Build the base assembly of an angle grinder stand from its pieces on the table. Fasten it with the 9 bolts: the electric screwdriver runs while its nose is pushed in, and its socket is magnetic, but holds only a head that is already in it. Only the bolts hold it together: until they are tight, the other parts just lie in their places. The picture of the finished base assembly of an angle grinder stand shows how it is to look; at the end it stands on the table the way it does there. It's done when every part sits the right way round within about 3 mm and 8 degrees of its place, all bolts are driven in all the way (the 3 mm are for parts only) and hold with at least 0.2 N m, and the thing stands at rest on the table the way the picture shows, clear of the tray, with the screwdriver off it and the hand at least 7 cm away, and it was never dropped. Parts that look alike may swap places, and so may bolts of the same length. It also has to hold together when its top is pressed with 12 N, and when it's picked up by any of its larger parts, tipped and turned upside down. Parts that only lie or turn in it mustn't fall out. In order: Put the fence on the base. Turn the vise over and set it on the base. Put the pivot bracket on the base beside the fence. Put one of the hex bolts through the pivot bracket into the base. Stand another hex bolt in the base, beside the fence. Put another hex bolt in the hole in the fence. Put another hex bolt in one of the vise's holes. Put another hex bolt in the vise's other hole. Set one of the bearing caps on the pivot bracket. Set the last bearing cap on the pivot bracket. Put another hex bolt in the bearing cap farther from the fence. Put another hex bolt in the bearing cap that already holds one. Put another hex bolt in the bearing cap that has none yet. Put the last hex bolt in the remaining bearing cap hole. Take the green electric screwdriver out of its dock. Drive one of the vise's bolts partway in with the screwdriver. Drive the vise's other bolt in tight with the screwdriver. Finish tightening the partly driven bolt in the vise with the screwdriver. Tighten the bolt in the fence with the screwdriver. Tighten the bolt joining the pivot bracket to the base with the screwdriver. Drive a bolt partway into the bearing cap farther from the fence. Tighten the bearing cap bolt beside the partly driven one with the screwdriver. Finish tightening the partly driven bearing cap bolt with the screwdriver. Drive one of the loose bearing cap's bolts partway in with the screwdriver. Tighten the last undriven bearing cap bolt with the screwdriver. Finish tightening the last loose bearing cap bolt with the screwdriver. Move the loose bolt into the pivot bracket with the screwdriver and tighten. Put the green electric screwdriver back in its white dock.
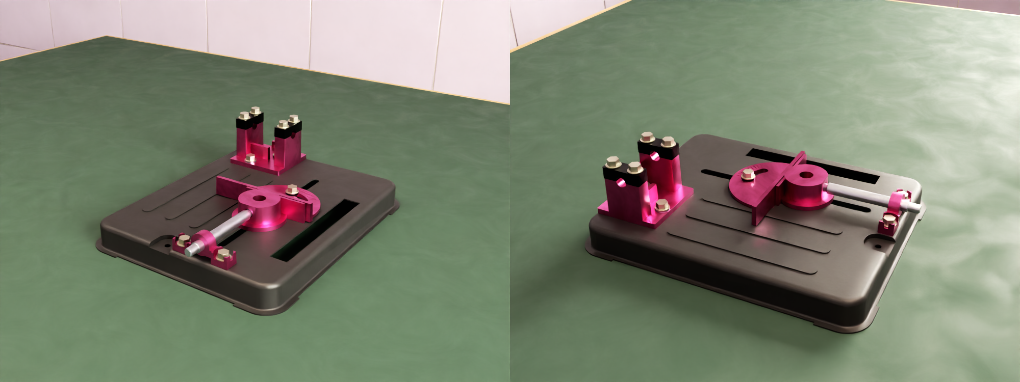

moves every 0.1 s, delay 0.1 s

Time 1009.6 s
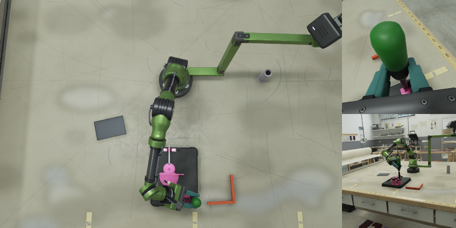C579 R527793215581554478475499403036e494736299

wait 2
R499505501
R499503500
R499500500
R500496500
R499490500
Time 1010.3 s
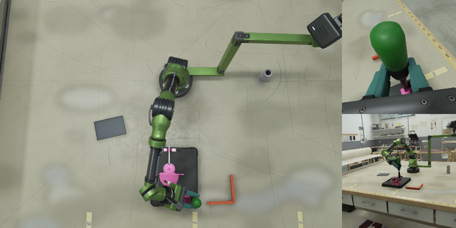C579 R527792214581555479475499403036e494736299

R495483499
R489481497500500500500
R484485493500500498500
R479489491
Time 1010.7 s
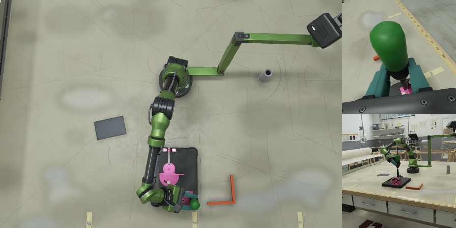C579 R523786213581555479475500403036e493736299

R479495490499500498500
R482500490
R488502493
R494501496500500499500
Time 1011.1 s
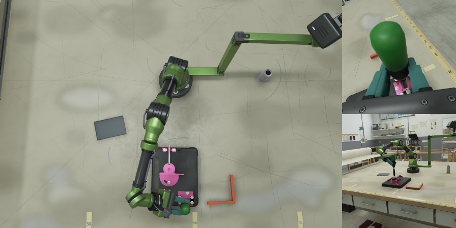C579 R515785209582553479475500403036e489742295

R497501498
hold
hold
hold
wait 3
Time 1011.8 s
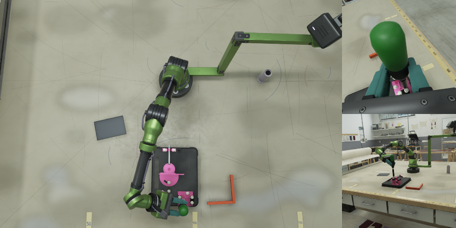C579 R515786208582553478475500403036e488743295

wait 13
R498502501
R495506501
R495510501500500501500
R498511500
R500511500500500500500
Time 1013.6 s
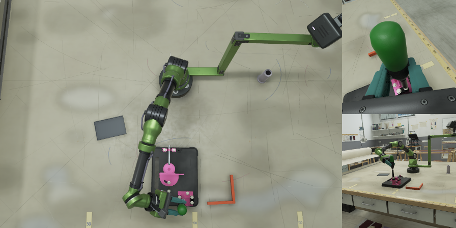C579 R513789209582554479475500403036e488744295

R500510500
R500510500
R500507501
R501505501502500500500
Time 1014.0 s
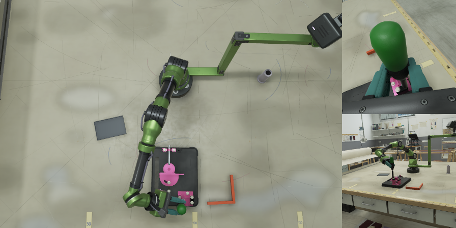C579 R513791209582553478475499403036e487744294

R501503500
R500505501501500501500
R500506501501500501500
R500506501501500502500
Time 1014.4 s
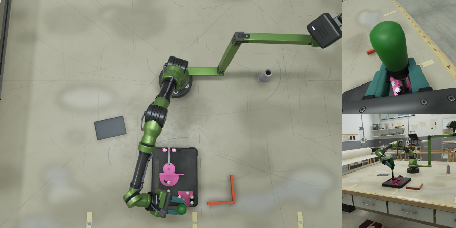C579 R513791209582554478475500403036e488744294

R500506501
R499507501502500502500
hold
hold
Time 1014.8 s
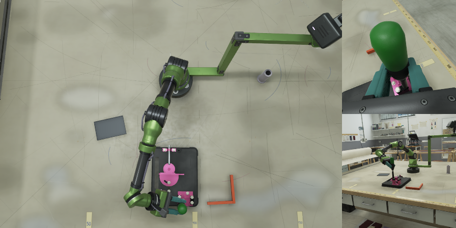C579 R513792209581555479475499403036e488744294

hold
hold
hold
hold
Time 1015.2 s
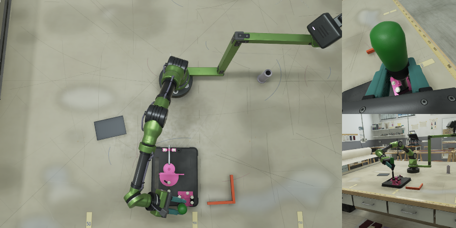C579 R513792209581555479475499403036e488744294

hold
hold
hold
hold
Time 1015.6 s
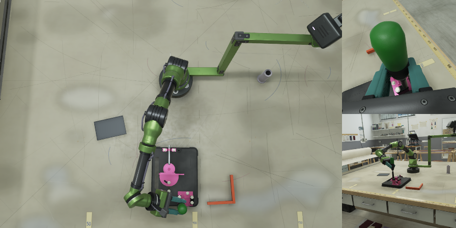C579 R513792209581555479475499403036e488744294

hold
hold
hold
hold
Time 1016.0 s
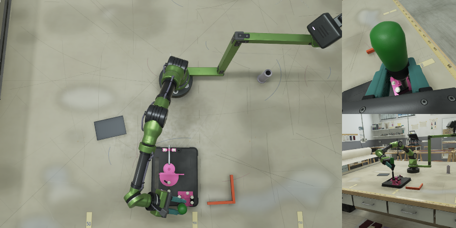C579 R513792209581555479475499403036e488744294

hold
hold
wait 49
R498502501
R499499501
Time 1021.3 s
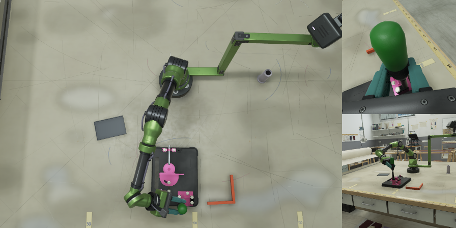C579 R513792209581555479475500403036e488744294

R499495502
R499489503
R500483506501500500500
R501484508501500499500
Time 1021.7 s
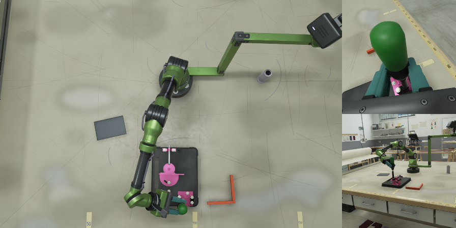C579 R513789210580556479475500403036e488742296

R502489509500500498500
R502493510499500498500
R502497508
R501500505500500499500
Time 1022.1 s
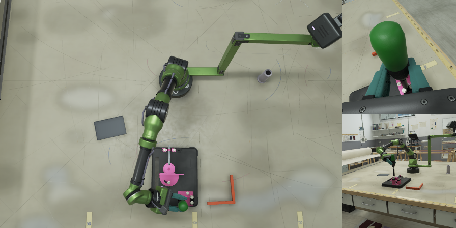C579 R514785214581554479474500403036e489737299

hold
R500499501
hold
hold
hold
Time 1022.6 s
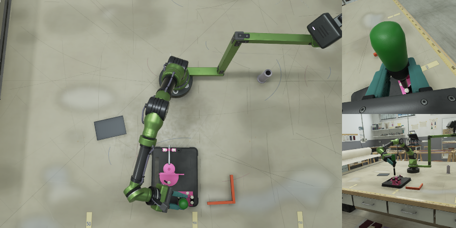C579 R514785215582554479474501403036e489737300

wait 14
R499500500
R495501501
R493503501499500500500
R495505500
R498506500
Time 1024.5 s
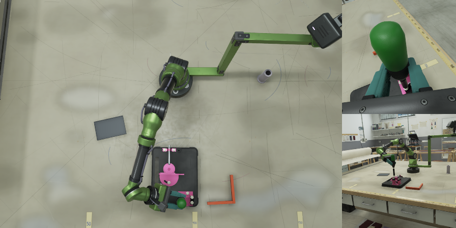C579 R513786215582554478474500403036e488737300

R500506500
R500505500
R500504500
R500503500
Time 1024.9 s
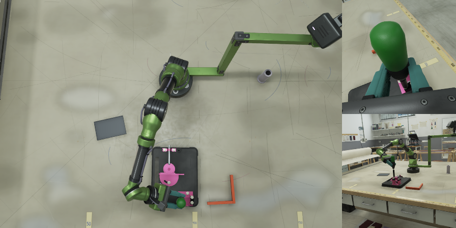C579 R512789215582553478474500403036e488738299

hold
R500501500
hold
hold
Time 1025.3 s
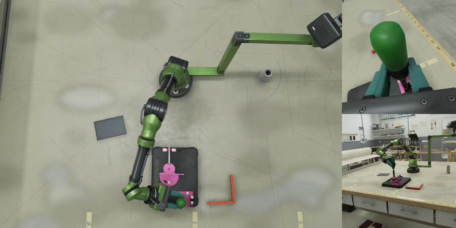C579 R512790215582553478474499403036e488738299

hold
R501500500
R502500500
R503499500501500501500
hold
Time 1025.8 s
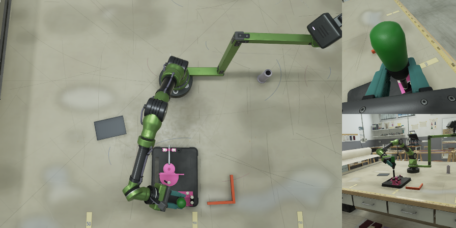C579 R513790215581554478474500403036e488738299

hold
hold
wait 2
R500500500
hold
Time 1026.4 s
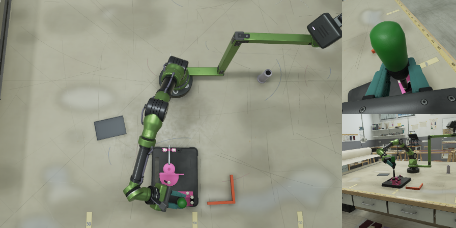C579 R513790215581555479474500403036e488738299

hold
hold
hold
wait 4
R500502501
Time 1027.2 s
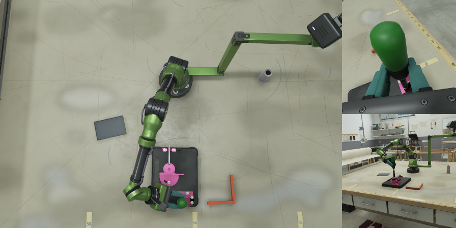C579 R513790215581555478474500403036e488738299

R500504501500500500500
R500506501
R500506500501500501500
hold
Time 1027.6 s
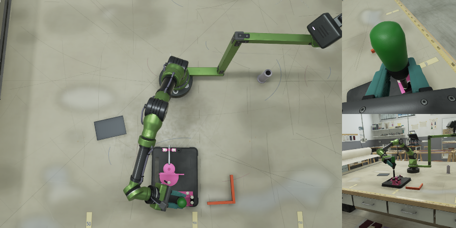C579 R513790215581555478474500403036e488738299

R500505500
hold
R500505500
R500506501
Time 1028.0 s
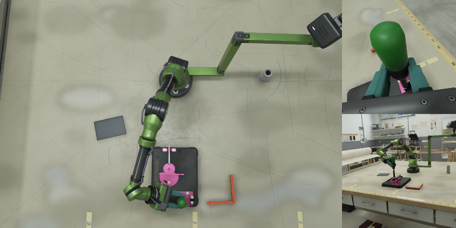C579 R513791215581555478474500403036e488738299

hold
R498505501
hold
hold
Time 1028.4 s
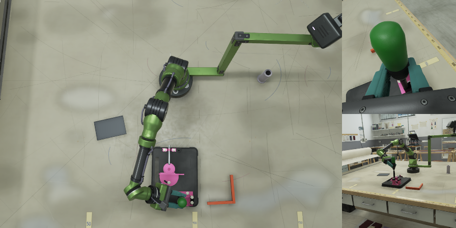C579 R513791215581554478474499403036e488738299

hold
hold
hold
hold
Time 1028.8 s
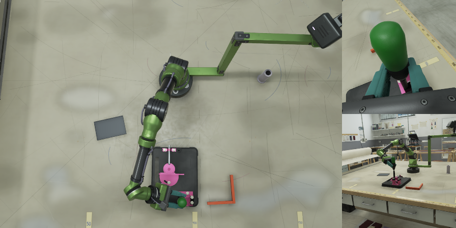C579 R513791215581554478474499403036e488738299

hold
hold
hold
R498505500
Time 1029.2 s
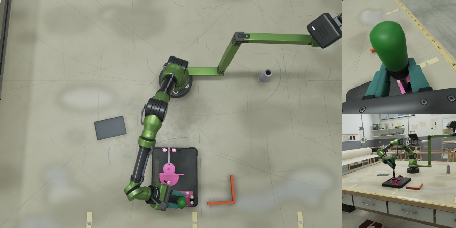C579 R513791215581554478474499403036e488738299

hold
R499505501
R499506501
hold
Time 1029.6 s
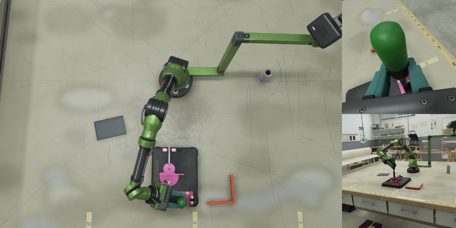C579 R513792215581554478474499403036e488738299

hold
R498506501
hold
R498506500
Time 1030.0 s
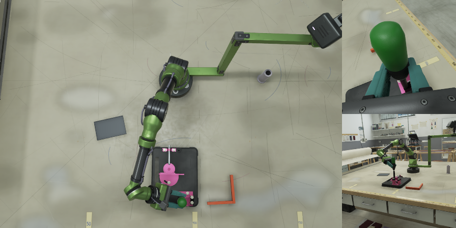C579 R513792215581554478474499403036e488738299

R499506500
R499507501
hold
hold
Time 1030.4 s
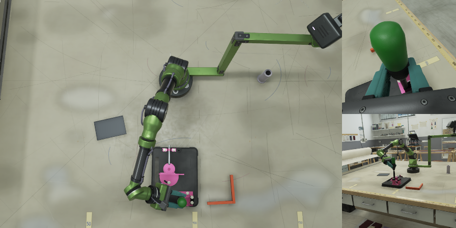C579 R513793215581554478474499403036e488739299

hold
hold
hold
R498506500
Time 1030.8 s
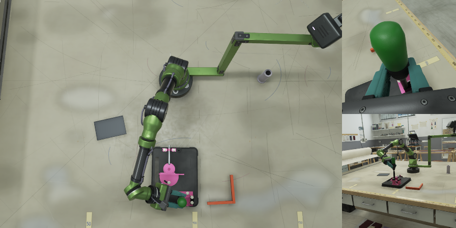C579 R513793215581554478474499403036e488738299

R498507500
hold
R499506501
R499506501
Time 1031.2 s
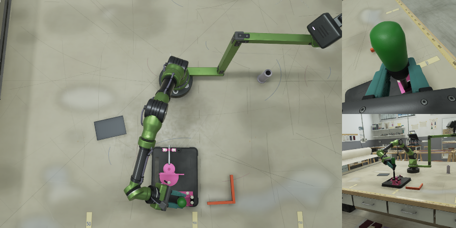C579 R513793215581554478474500403036e488739298

R499507501
hold
hold
hold
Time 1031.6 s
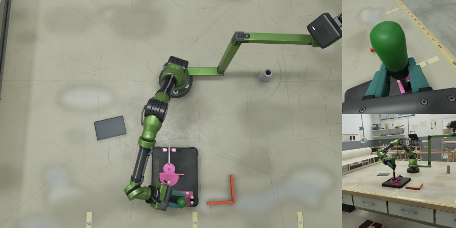C579 R513793215581554478474499403036e488739298

hold
hold
hold
R499507501
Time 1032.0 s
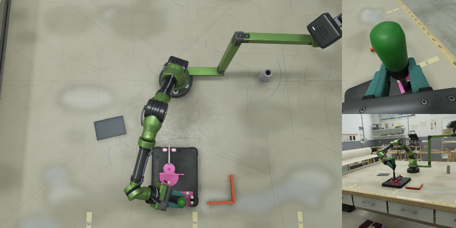C579 R513793215581554478475499403036e488739298

hold
hold
hold
hold
R499506501
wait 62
R499505500
R499502500
R498498501
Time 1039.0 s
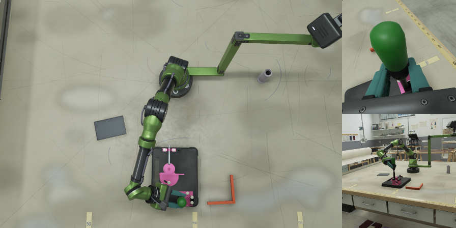C579 R513793215581554478474500403036e488739298

R498494501
R498491498
R498485495500500500500
R499487491
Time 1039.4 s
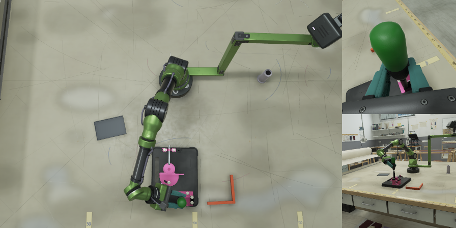C579 R513791215581555479474500403036e488739298

R501493489499500498500
R501497490
R500500493
R500501496500500499500
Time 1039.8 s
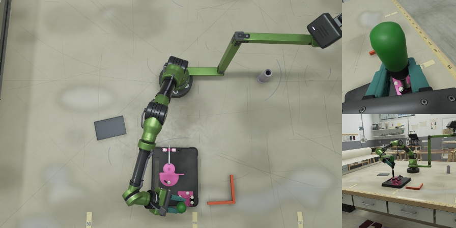C579 R513788210581554478474500403036e488742296

hold
hold
hold
hold
hold
